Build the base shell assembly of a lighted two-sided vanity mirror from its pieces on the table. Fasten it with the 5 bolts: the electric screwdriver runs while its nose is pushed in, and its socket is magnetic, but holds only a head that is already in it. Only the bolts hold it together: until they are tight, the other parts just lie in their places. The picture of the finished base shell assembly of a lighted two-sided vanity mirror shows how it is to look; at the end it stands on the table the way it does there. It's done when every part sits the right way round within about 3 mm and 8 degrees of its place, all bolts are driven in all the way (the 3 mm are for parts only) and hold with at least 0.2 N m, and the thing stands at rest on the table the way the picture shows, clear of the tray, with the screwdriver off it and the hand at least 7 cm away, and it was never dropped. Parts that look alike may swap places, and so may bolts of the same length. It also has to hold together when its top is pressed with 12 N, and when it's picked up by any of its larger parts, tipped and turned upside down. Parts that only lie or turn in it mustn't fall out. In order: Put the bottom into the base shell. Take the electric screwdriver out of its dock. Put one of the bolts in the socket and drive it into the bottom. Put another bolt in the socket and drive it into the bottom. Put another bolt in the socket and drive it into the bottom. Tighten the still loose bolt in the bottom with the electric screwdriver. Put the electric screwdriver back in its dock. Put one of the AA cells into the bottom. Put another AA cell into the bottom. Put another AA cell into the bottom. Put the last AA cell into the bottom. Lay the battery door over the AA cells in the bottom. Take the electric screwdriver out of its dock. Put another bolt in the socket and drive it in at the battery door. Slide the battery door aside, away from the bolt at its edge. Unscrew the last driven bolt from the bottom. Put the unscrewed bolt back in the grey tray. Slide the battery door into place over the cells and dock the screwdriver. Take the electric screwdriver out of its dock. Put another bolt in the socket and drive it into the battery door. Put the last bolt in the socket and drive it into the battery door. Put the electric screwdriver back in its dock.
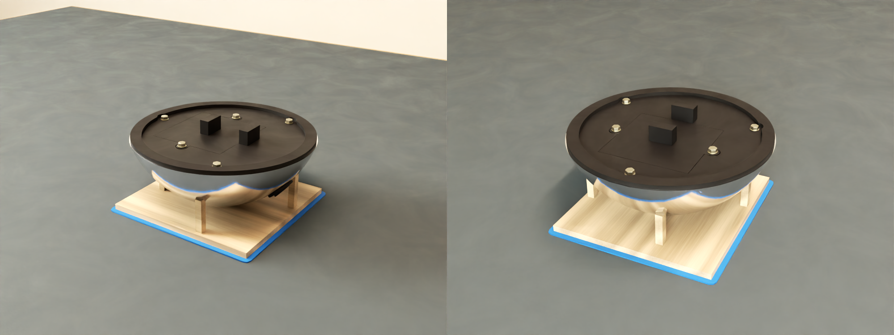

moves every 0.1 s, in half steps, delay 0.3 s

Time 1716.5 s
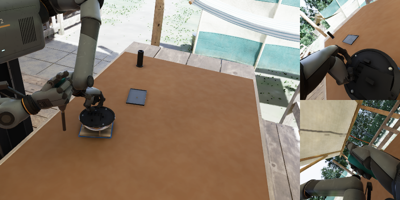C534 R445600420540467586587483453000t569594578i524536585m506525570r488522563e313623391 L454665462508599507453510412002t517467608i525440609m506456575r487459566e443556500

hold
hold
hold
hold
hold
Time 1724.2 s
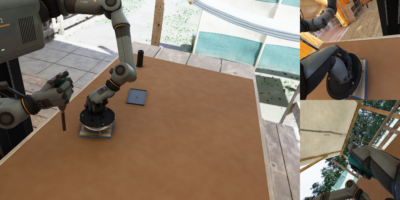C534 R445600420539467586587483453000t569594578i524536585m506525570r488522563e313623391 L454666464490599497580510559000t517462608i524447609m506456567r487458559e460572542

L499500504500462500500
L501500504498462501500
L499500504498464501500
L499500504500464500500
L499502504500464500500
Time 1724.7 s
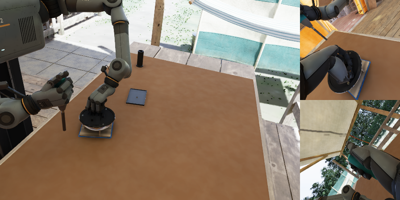C534 R445600420539467586587483453000t569594578i524536585m506525570r488522563e313623391 L454666464492599494555509583000t517462608i524447609m506456567r487458559e460570550

L499500504499464498500t501497498i500503498m500499499
L498500505499464498500i500504498r500500499
L498500505500464500500m500499498
L498500505500464500500m500500498r500499498
L498500505499464498500
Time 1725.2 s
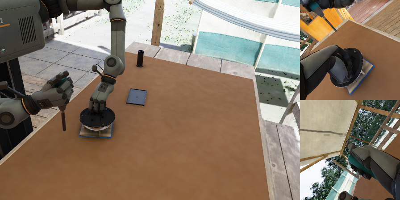C534 R445600420539467586587483453000t569594578i524536585m506525570r488522563e313623391 L454666464494599492523509597000t517461607i524447609m506456566r487458559e459568557

L495500504499464498500m500500499
L495500504500476500500
L495500504500490500500t502496498i500504498m500500499
hold
hold
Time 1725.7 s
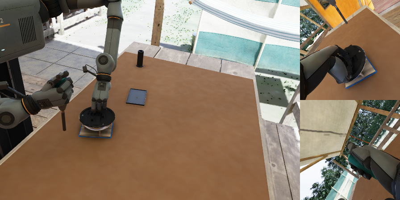C534 R445600420539467586587483453000t569594578i524536585m506525570r488522563e313623391 L453666464498599490490510599000t516461607i524448608m506455564r486457557e458564559

hold
hold
hold
hold
hold
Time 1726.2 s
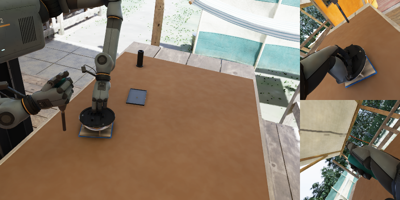C534 R445600420540467586587483453000t569594578i524536585m506525570r488522563e313623391 L453666464498599490488510599000t517461607i524447609m506455563r486457557e458564559

Lt501498499i500502499m500500502r500501501
Lt501502500i500497500m500500506r500501505
Lt501506500i501493500m500501510r500502507
Li501493501
Lt500505501m500500506r500501505
Lt500502500i500498500
hold
R498498501 Lr500500501
hold
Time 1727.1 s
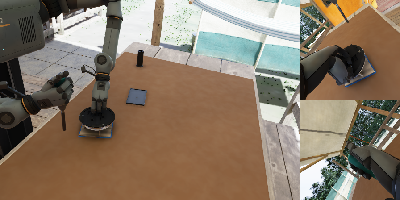C534 R445600420539467586587483453000t569594578i524536585m506525570r488522563e313623391 L453666464498599490488510599002t517467607i525441609m506456574r487460564e458564559

hold
L499496498
L499492498
L500490500
R501498502 L501488502
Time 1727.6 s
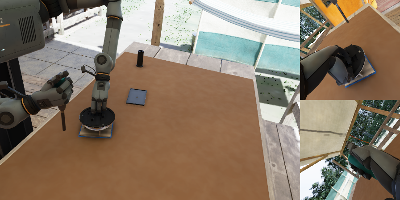C534 R444600420539467586587483453000t569594578i524536585m506525570r488522563e313623391 L453666464498599490488510599003t517468607i525440609m506456575r487460567e458564559

L499492503500512500500
L498496501500528500500
L499498498500536500500
L499498498500538500500
L497500499500536500500
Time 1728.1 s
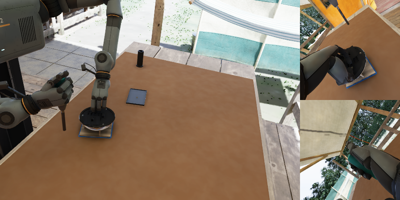C534 R445600420539467586587483453000t569594578i524536585m506525570r488522563e313623391 L453664464497599490495510599003t517468607i525440609m506456575r487460567e457563559

L498500501500536500500
L498500501501536502500
L499500498501536502500
L499500498500536500500
L497500499500536500500
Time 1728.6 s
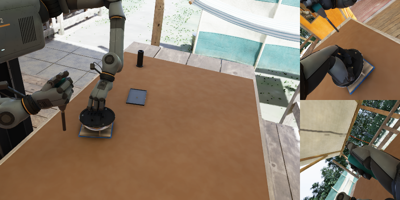C534 R445600420540467586587483453000t569594578i524536585m506525570r488522563e313623391 L453664465495600492526510596003t517468607i525440609m506456575r487460567e458565557

L497500499500538500500
L497498499500538500500
L499498498500536500500
L498500501500536500500
L498500501500536500500
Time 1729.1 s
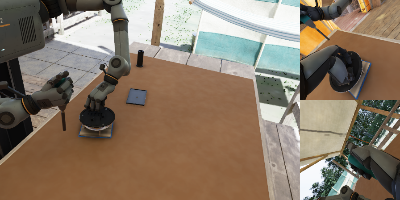C534 R445600420540467586587483453000t569594578i524536585m506525570r488522563e313623391 L454664465492599494557510582003t517468607i525440609m506456575r487460567e460568551

L497498499500536500500
L497498499502536499500
L498500501502536499500
L498500501500536500500
L497500499500536500500
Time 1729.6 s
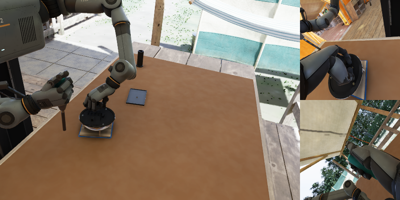C534 R445600420540467586587483453000t569594578i524536585m506525570r488522563e313623391 L454664465490599497581510557003t517468607i525440609m506456575r487460567e460570543

L498500501500536500500
L498498501500536500500
L498498501502536499500
L498498501502536499500
L498500501500536500500
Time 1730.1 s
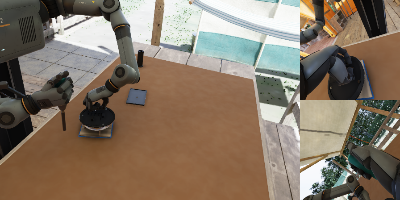C534 R445600420540467586587483453000t569594578i524536585m506525570r488522563e313623391 L455664465490599500596510526003t517468607i525440609m506456575r487460567e460572534

L498500501500536500500
L498500501500538500500
L498500501500536500500
L498500501501536497500e487494464
L498500501501536497500
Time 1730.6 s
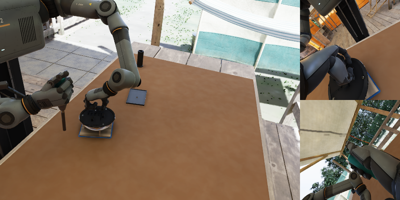C534 R445600420540467586587483453000t569594578i524536585m506525570r488522563e313623391 L455664464490599504599510492003t517468607i525440609m506456575r487460567e458574524

L496500499500536500500
L496500501500538500500
L499498503500536500500
L498498501500536500500
L496500501500536500500
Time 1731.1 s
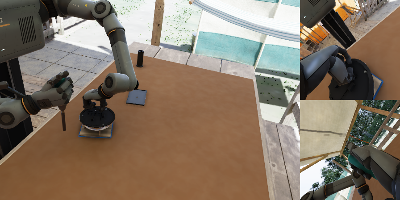C534 R445600420539467586587483453000t569594578i524536585m506525570r488522563e313623391 L455664463492599507591510459003t517468607i525440609m506456575r487460567e455574516

L496500501502536499500
L496500501502536499500
L497498503499538498500
L495498504499536498500
L495498504500536500500
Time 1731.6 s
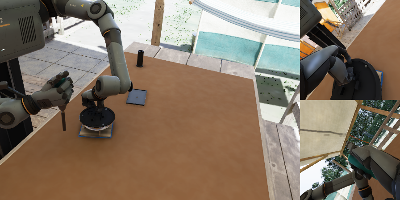C534 R445600420539467586587483453000t569594578i524536585m506525570r488522563e313623391 L455664463495599509571510431003t517468607i525440609m506456575r487460567e452573509

L495498504500536500500
L495500504500538500500
L497498503500536500500e486480484
L497498503500536500500
L495496504500536500500
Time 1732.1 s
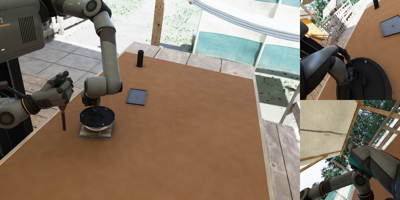C534 R445600420539467586587483453000t569594578i524536585m506525570r488522563e313623391 L454664463499599510543510410003t517468607i525440609m506456575r487460567e450569505

L496496506500536500500
L496500508500536500500
L498500507502536499500
L500498506502536499500
L500498506499536498500
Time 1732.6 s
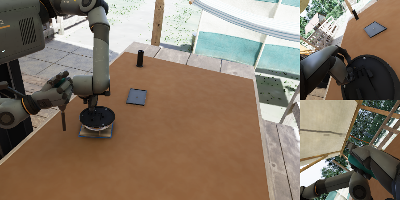C534 R445600420539467586587483453000t569594578i524536585m506525570r488522563e313624391 L453663463502600510510510401003t517468607i525440609m506456575r487460567e447564503

L500498506499536498500
L502498506500536500500
L502500506500536500500
L502500506500536500500
L501498504500524500500
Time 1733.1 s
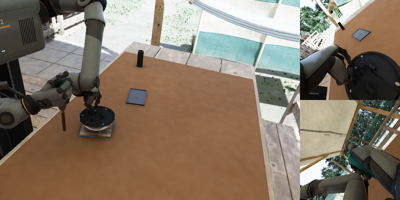C534 R445600420539467586587483453000t569594578i524536585m506525570r488522563e313624391 L452663463506599509476510403003t517468607i525440609m506456575r487460567e445559502

hold
hold
hold
hold
hold
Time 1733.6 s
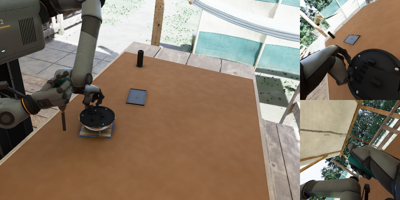C534 R445600420539467586587483453000t569594578i524536585m506525570r488522563e313624391 L452663464508599507453510412003t517468607i525440609m506456575r487460567e444555503

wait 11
L501502497
L506506492
L509508488
L509508488
L504506492500502500500
L501506497
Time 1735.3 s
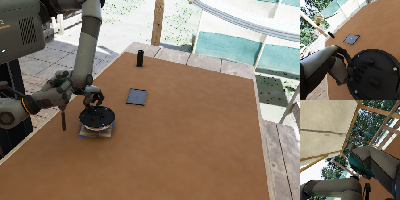C534 R445600420540467586587483453000t569594578i524536585m506525570r488522563e313624391 L453664463507599507453510412003t517468607i525440609m506456575r487460567e444557502

L500504500
L498504501
hold
hold
L501500502
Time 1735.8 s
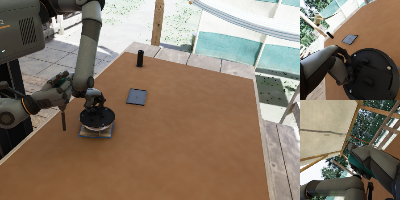C534 R445600420539467586587483453000t569594578i524536585m506525570r488522563e313624391 L454666461507599507452510413003t517468607i525440609m506456575r487460567e444558501

hold
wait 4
L499500498
L497502499
hold
hold
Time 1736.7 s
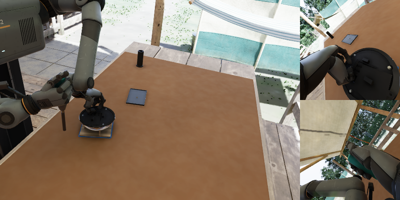C534 R445600420539467586587483453000t569594578i524536585m506525570r488522563e313624391 L454666461507599507452510413003t517468607i525440609m506456575r487460567e444558501

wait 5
Lt500499500i500501500
Lt500495500i500505500
hold
Li500505500
Lt500497500i500505500
Li500505500
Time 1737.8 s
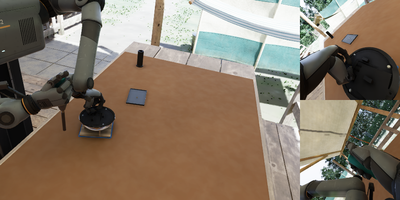C534 R445600420539467586587483453000t569594578i524536585m506525570r488522563e313624391 L454667461507599507452510413000t517465607i525443609m506456575r487460567e444559500

Lt500501500i500501500
L500500500t501499499i500502498m500500499r500500499
Lt501498498i500503497m500500497r500500497
hold
Lt501497499i500504498m500500497r500500497
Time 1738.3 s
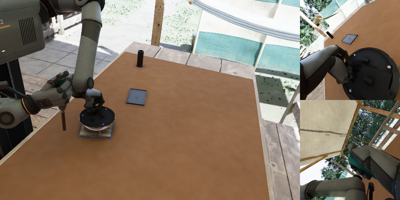C534 R445600420539467586587483453000t569594578i524536585m506525570r488522563e313624391 L454666461507599507452510413000t517463607i524447609m506456575r487460566e444559500

R498498501 Lm500500497r500500497
Lm500500497r500500497
Lm500500497r500500497
Lm500500497r500499498
L500500500500498500500m500500497
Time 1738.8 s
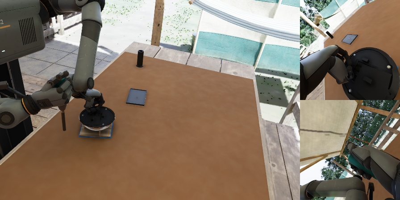C534 R445600420539467586587483453000t569594578i524536585m506525570r488522563e313624391 L454666461507599507452510413000t517463607i524447609m506456570r487460562e444559500

L498500501500486500500r500499499
L497498499500472500500
L497498499500464500500
L497500499500464500500
L497500499500464500500
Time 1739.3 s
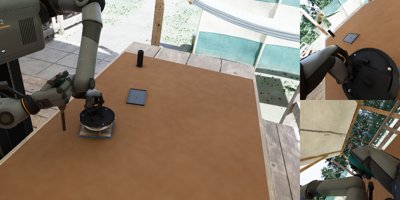C534 R444600420539467586587483453000t569594578i524536585m506525570r488522563e313624391 L454666461507599508459510409000t517462607i524447609m506456566r487459559e444559500

L497498499500464500500e504514499
L499500498500464500500
L497500499500462500500
L497498499500462500500
L500498500500464500500
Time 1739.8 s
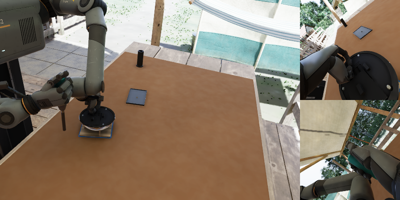C534 R445600420540467586587483453000t569594578i524536585m506525570r488522563e313623391 L455666461504599510492510401000t517462607i524447609m506456566r487458559e446564501

L499498498500464500500
L500498500500464500500
L500498500500464500500
L500498500500464500500
L500498500499464498500
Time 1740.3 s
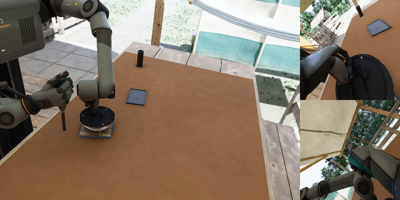C534 R445600420540467586587483453000t569594578i524536585m506525570r488522563e313623391 L455666462500599511527510404000t517462607i524447609m506456566r487458559e448569502

L500498500499464498500
L500498500498464501500
L500500500498464501500
L500500500500464500500
R501498502 L500498500500464500500
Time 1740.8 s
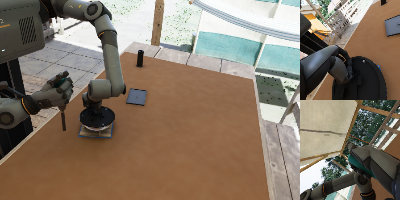C534 R445600420540467586587483453000t569594578i524536585m506525570r488522563e313623391 L455666462497599510558510419000t517463607i524447609m506456566r487458559e450573506

L500498500500464500500
L500500500500462500500e509500520
Re499498498 L500500500500462500500
L502498499500464500500
L502500499498464501500
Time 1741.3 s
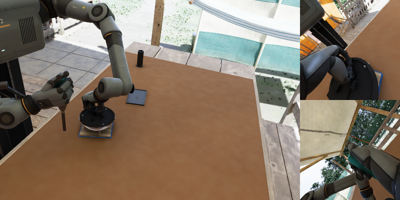C534 R445600420540467586587483453000t569594578i524536585m506525570r488522563e313623391 L456666463494599509582510443000t517463607i524447609m506456566r487458559e453576511

L501500502498464501500
L501500502500464500500
L502500499500464500500
L502500499500464500500
L503500501500464500500
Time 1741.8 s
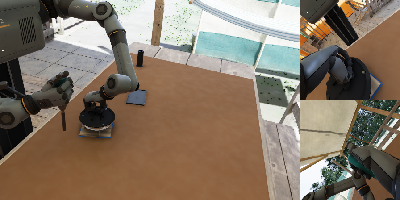C534 R445600420539467586587483453000t569594578i524536585m506525570r488522563e314623391 L455666464492599506596510474000t517463607i524447609m506456566r487458559e456576518

L503500501498464501500
L503500501498462501500
L500500500500462500500
L500500500500464500500
L501500502500464500500
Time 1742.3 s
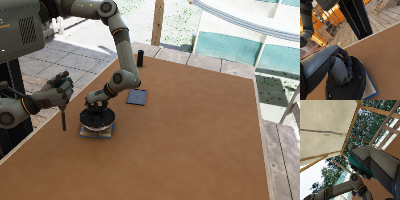C534 R445600420539467586587483453000t569594578i524536585m506525570r488522563e313623391 L455666464490599503599510508000t517462607i524447609m506456566r487458559e459575527

L501500502498464501500
L501500502498464501500
L501500502500464500500
L500500500500464500500
L500500500500464500500
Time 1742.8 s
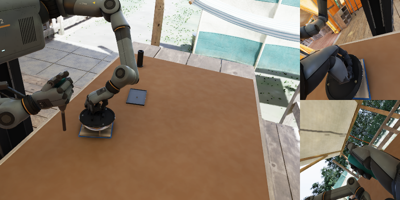C534 R445600420539467586587483453000t569594578i524536585m506525570r488522563e314623391 L455666465490599499590510542000t517463607i524447609m506456566r487458559e460574537

L501500502500464500500
L501500502498464501500
R498498501 L500498500498464501500
L501498502500464500500
L501498502500464500500
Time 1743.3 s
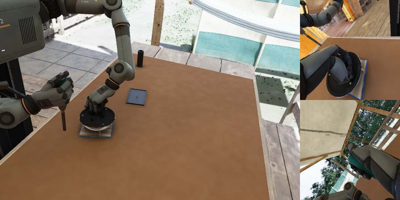C534 R445600420539467586587483454000t569594578i524536585m506525570r488522563e314623391 L454666465491599496571509570000t517463607i524447609m506456566r487458559e460572546

L500498500499464498500
L499500503499462498500
L499500503500462500500
L501500502500464500500t501497499
L501500502500464500500
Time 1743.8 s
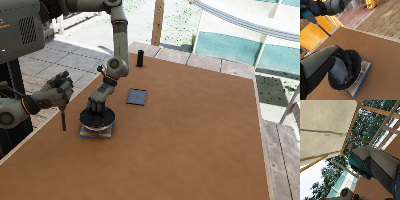C534 R445600420539467586587483453000t569594578i524536585m506525570r488522563e313623391 L453666465493600493543509590000t517463607i524447609m506456566r487458559e459570554

L499500504498464501500
L499498503498464501500
L499498503500464500500
L501500502502466499500
L499500503499478498500
